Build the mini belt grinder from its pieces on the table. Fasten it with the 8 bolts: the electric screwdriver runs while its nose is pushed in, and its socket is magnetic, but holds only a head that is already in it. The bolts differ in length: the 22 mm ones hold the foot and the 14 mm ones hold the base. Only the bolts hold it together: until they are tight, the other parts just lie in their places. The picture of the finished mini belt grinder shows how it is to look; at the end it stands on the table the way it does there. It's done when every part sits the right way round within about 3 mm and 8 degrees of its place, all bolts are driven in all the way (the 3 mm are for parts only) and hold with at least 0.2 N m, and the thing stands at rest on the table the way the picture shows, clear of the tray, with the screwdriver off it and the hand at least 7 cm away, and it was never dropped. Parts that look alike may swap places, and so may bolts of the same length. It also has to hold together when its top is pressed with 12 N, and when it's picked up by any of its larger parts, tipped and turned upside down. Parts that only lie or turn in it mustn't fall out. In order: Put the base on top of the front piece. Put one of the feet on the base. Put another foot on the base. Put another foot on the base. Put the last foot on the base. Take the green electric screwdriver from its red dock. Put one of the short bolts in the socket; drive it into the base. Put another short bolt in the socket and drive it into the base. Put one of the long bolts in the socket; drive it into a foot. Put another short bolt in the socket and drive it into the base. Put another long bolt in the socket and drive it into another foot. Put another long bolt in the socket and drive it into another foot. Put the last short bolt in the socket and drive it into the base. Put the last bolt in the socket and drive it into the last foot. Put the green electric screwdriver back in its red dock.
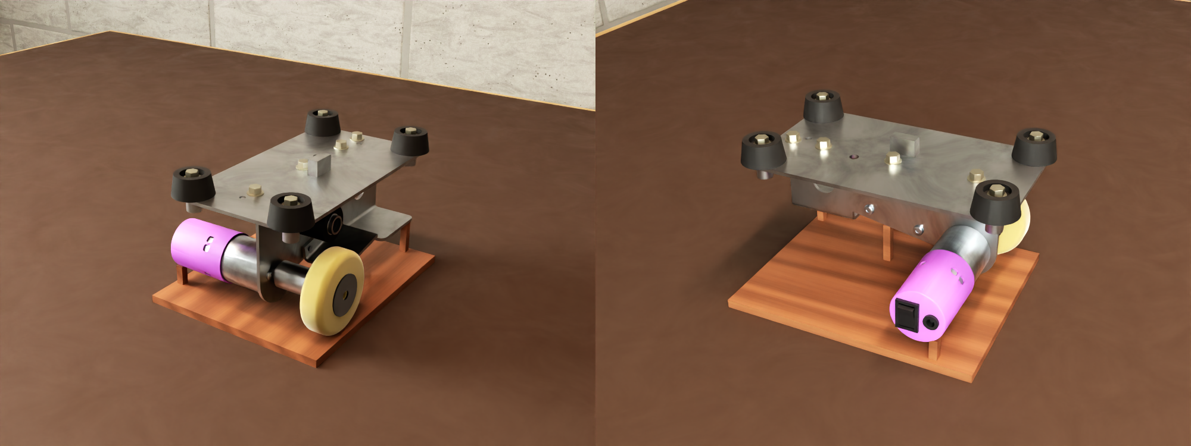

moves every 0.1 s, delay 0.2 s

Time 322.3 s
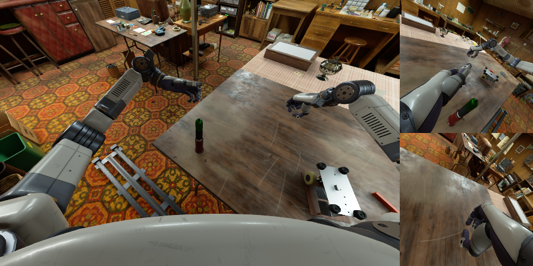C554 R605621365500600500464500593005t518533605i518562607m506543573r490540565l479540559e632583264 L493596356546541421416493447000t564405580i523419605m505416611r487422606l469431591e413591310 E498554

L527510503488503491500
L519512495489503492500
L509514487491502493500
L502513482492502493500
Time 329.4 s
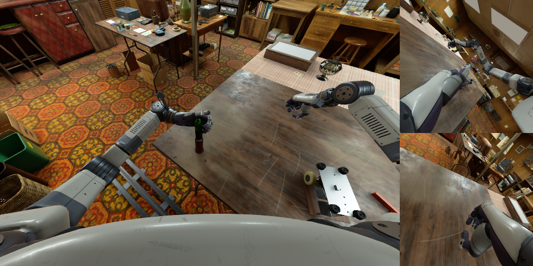C554 R605622365500600500464500593007t517531606i518563607m506543575r490540566l479539559e632584264 L501609330544500410410501456000t564405580i523429600m505427605r488432600l469440586e416615293 E498554

Li500508490m500509489r500508489
Li500507490m500507489r500506489
Li500506490m500507489r500506489
Li500506490m500507488r500500501
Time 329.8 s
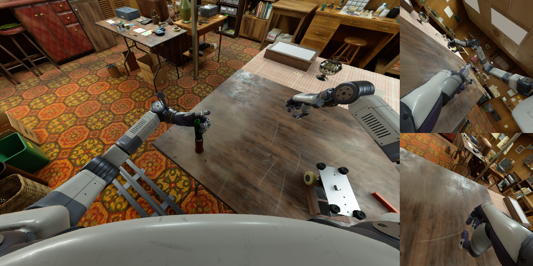C554 R605622365500600500464500593007t517531606i518563607m506543575r490540566l479539559e632584264 L501609330544500410410501456000t564405580i522441589m505439593r488444588l469436589e416615293 E498554

Li500506489m500507488
Li501500500m500502497r500500499l500503498
Lt499499500i500500499r500501499
L499500501t497498499i500500499m500500498r500501498l500504498
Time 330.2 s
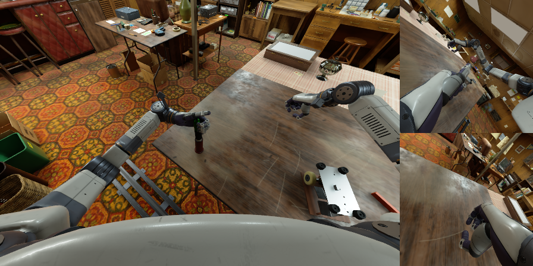C554 R605622365500600500464500593007t517531606i518563607m506543575r490540566l479539559e631584264 L501609330544500410410501456000t564405580i522448578m505448581r488447585l469436589e416615293 E498554

L500500501t496498499i499501498m500501498r500501497l500503498
L501500501t498499499i500501497m500501497r500502497l501504497
L501500500t497499499i500501497m500501497r500502497
L502500500t496498499m500501496r500501497l501503498
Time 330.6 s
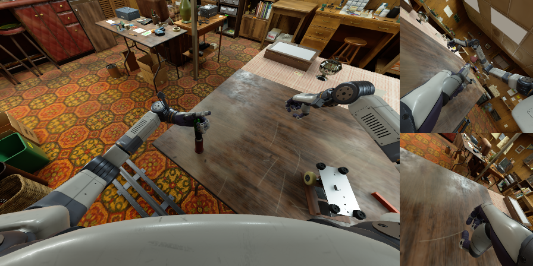C554 R605622365500600500464500593007t517531606i518563607m506543575r490540566l479539559e631584264 L501609330544500410410501456000t562403579i522449578m505449581r488447583l469439587e416615293 E498554

L503500499t495498499i500501497m500501496r500501497
L503500499t496498499i500501497m500501496r500501497e498498502
L503500498m500501496r500501497l500502499
L502500499t498499500i500501497m500501496r500501497
